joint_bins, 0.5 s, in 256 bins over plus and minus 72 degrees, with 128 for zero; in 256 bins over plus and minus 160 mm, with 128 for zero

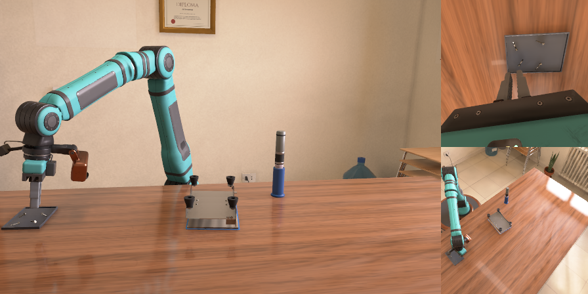R joints 61 14 98 -5 64 -129, 400 -648 68, -4 -11 -99, -94 34 0, 11. Base. Camera 1427 -802 418, -78 58 -21, 59 80 2

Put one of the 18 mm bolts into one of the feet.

132 132 129 130 123 109 27 128 128 128
